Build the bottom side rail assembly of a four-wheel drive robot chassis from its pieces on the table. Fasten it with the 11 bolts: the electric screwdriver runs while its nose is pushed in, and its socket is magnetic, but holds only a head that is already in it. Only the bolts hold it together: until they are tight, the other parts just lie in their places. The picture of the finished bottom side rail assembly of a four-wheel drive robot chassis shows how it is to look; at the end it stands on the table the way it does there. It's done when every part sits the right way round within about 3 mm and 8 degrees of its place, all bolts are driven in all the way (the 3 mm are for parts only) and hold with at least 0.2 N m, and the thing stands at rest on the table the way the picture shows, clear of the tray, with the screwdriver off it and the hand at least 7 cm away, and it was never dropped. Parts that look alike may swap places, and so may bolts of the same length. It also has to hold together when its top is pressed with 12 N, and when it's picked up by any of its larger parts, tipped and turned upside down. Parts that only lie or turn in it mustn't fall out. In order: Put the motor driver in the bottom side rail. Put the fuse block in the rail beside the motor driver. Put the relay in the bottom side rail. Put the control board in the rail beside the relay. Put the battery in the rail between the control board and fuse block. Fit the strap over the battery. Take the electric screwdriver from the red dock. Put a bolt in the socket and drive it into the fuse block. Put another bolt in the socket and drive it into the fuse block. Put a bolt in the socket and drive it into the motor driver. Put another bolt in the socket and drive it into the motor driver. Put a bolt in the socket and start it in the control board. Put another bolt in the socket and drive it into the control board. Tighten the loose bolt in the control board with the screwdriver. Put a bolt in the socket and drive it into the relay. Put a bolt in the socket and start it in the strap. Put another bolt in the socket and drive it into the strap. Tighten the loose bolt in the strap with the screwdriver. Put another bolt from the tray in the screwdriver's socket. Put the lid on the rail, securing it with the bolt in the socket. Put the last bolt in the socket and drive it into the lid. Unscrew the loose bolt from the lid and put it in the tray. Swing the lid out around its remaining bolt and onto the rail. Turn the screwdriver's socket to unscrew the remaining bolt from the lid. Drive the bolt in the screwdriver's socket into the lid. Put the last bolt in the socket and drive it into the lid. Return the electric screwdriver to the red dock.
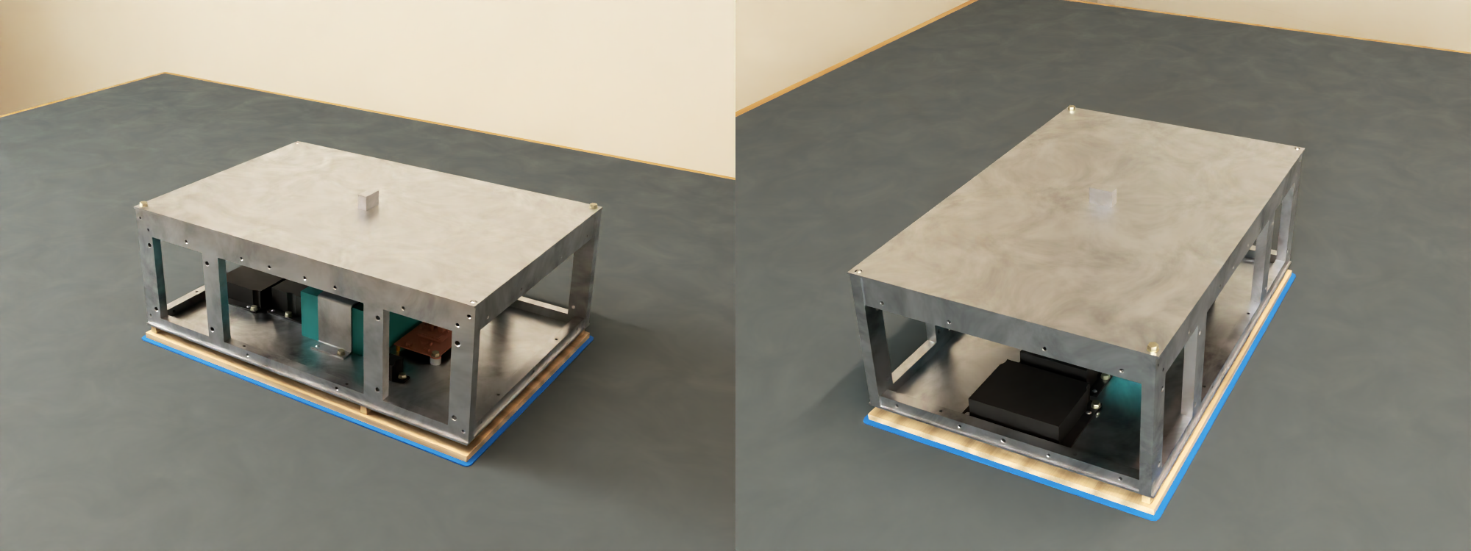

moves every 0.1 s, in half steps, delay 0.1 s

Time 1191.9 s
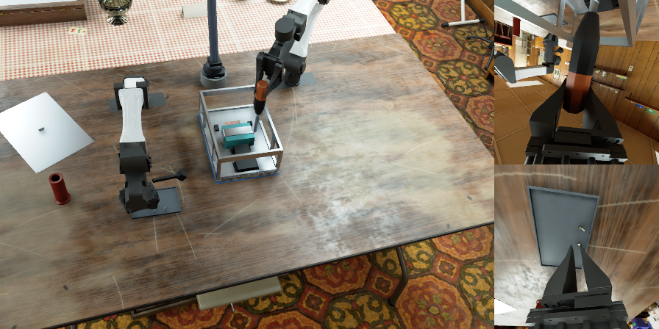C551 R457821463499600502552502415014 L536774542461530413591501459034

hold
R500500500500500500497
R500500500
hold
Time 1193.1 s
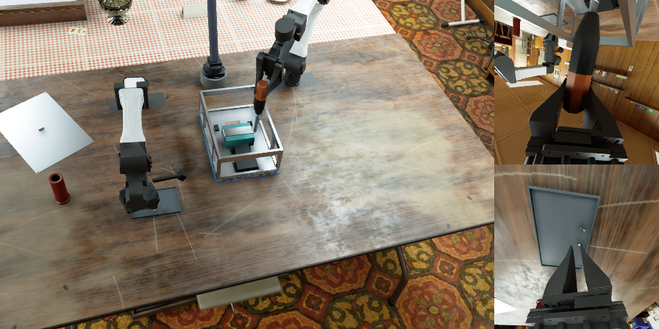C551 R457822463498600502552503415014 L536774542461530413591501459034

R500500500500500500497
hold
hold
hold
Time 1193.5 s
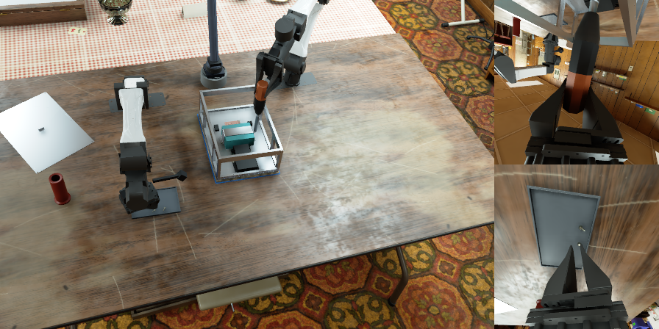C551 R457822463498600502552503415014 L536774542461530413591501459034

hold
hold
R501500498500500500503
hold
R500500500500500500497
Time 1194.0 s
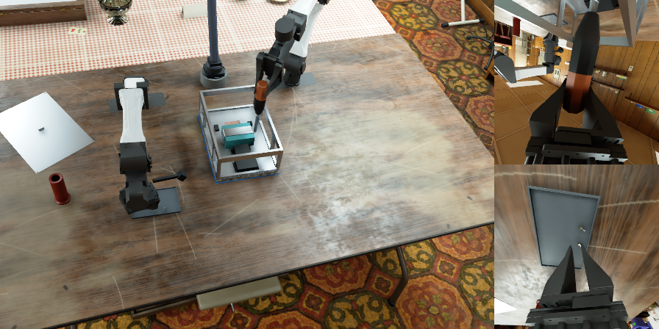C551 R457822463498600502552503415017 L536774542461530413591501459034

hold
hold
R500500500498500499496
R500500500498500499508
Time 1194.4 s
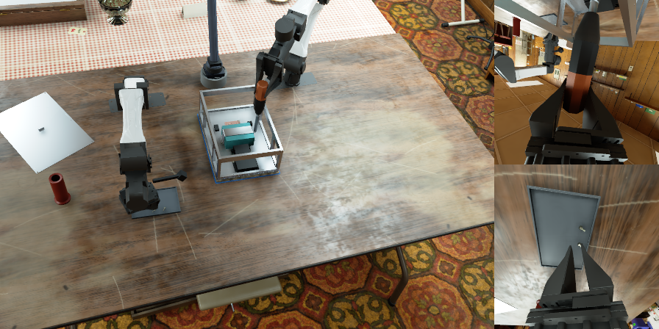C551 R457822463498600503552503415017 L536774542461530413591501459034

hold
hold
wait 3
R503498499500500500503
hold
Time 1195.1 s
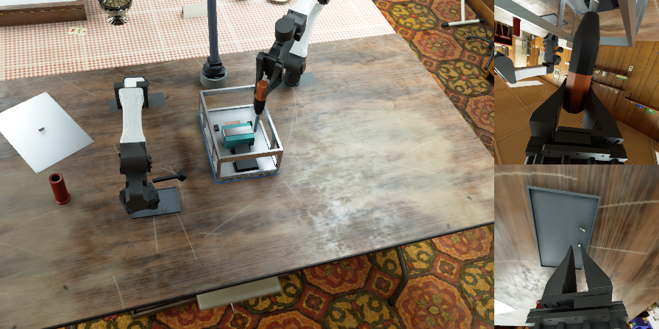C551 R457822463498600502552503415015 L536774542461530413591501459034

R500498500500500500497
R500500500
hold
hold
hold
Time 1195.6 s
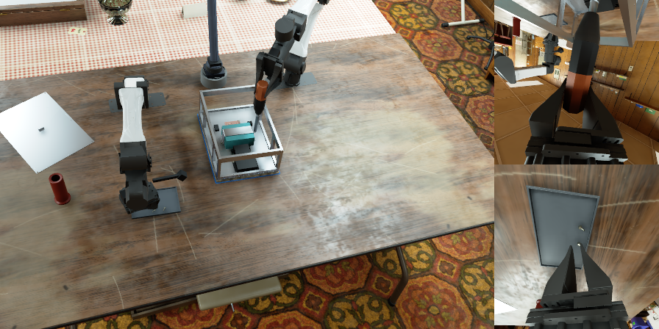C551 R457822463498600502552502415015 L536774542461530413591501459034

hold
R500500500500500500503
hold
R501502503500500500497
hold
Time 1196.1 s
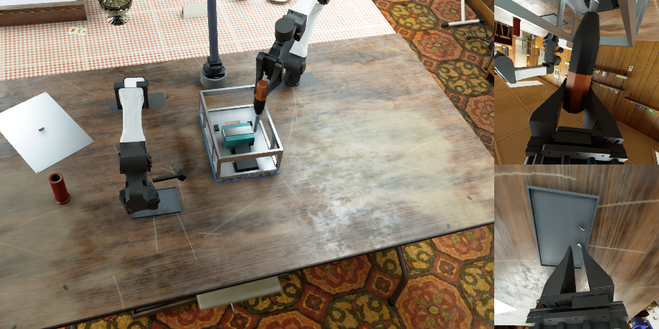C551 R457822463498600502552502415018 L536774542461530413591501459034

hold
hold
R501498498
R501498498500498500500
R501504498500494500503 L493464487
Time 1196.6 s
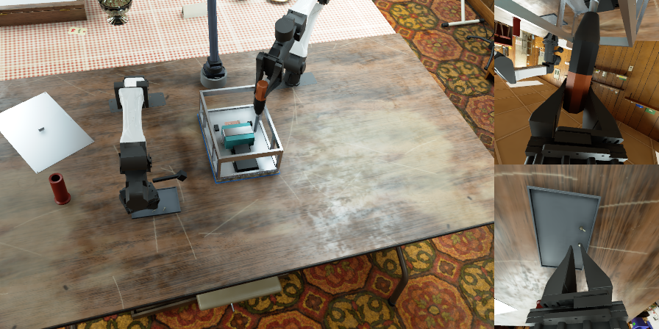C551 R457822463498600502552502415015 L536774542461530413591501459034

R498512499500486500500 L492468489
R498518499500482500497 L490470488
R500520500500480500500 L491470487
R500514500 L491470487
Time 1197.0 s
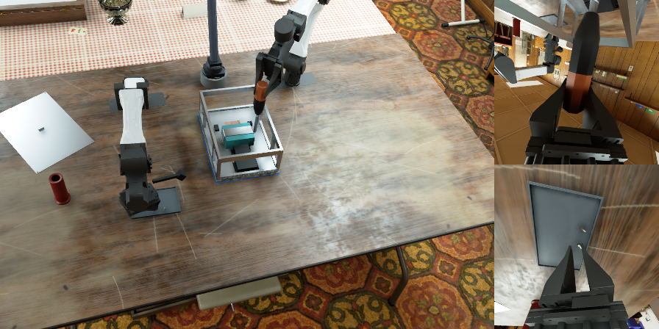C551 R457823463498600501558502419018 L536775542461530413591501459034

R500508500500494500500 L490470488
L490470488
L488466487
L488464487
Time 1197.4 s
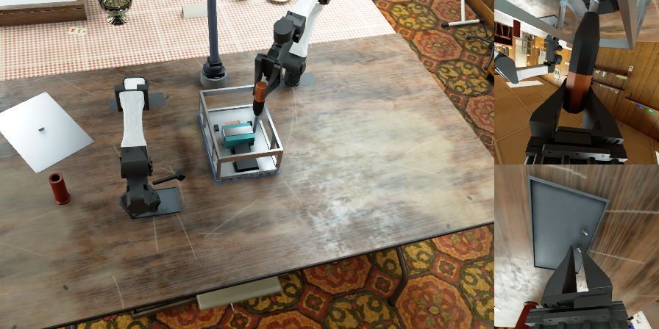C551 R457825463498600501562502422014 L535776542461530413591501459034

R500502500500498500503 L488464487
L490462488
R500502500500500500497
hold
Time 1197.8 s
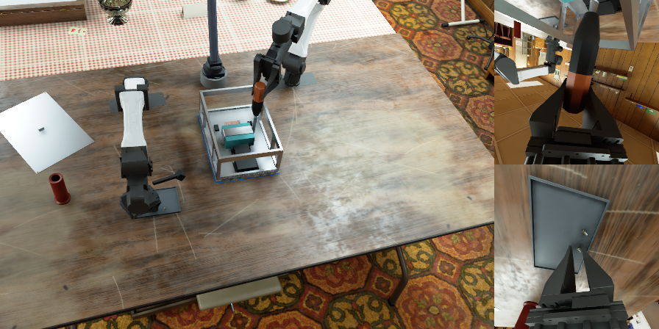C551 R457825463498600501563502422017 L534776542461530413591500459034

hold
hold
R501500498
hold
R501500498500500500503
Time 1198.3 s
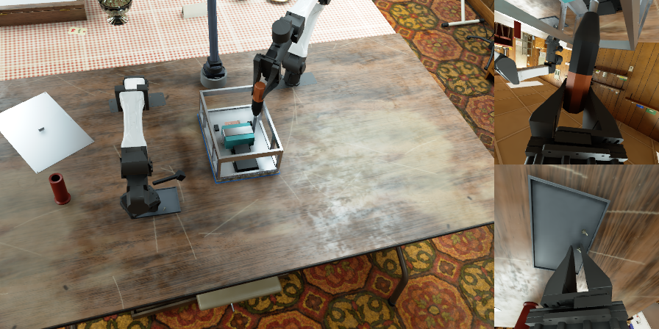C551 R457825463498600501563502422014 L534776542461530413591500459034

hold
R500500500500500500497
hold
hold
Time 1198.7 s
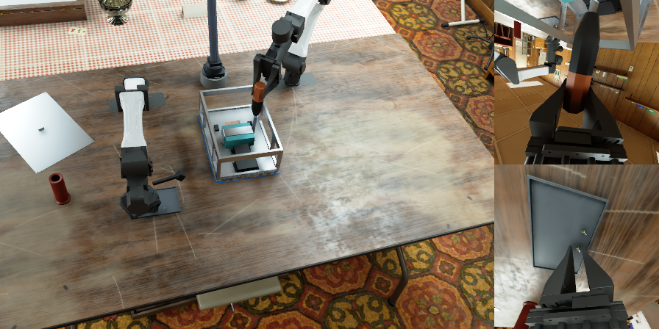C551 R457825463498600501563502422015 L534776542461530413591500459034

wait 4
R502500501500500500503
hold
R500500500500500500497
hold
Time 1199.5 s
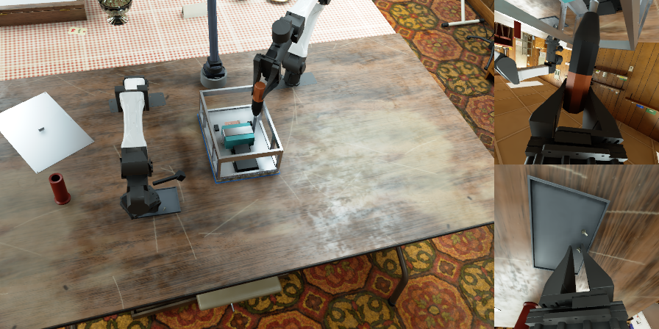C551 R457825463498600502563502422017 L534776542461530413591500459034

hold
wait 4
R500500500500500500503
hold
R500498500500500500497
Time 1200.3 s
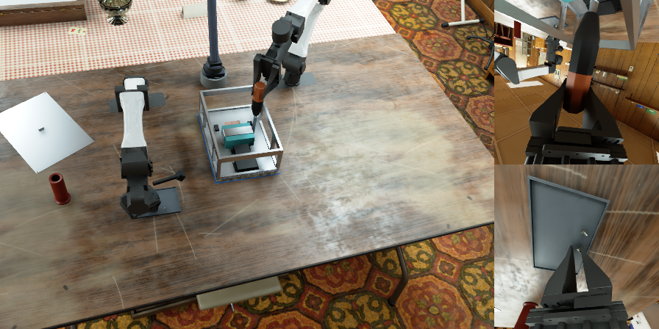C551 R457825463498600501563502422017 L534776542461530413591500459034

hold
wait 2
L492462485
L491464487
R500500500500500500503
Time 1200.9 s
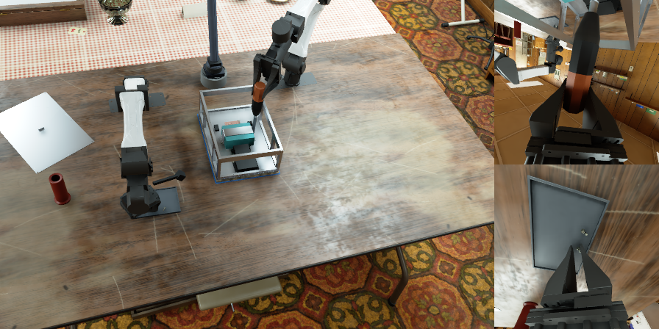C551 R457825463498600501563502422014 L534776542461530413591500459034

L492466489
R502502501 L495468488
R502502501500500500497 L495470488
L493472487
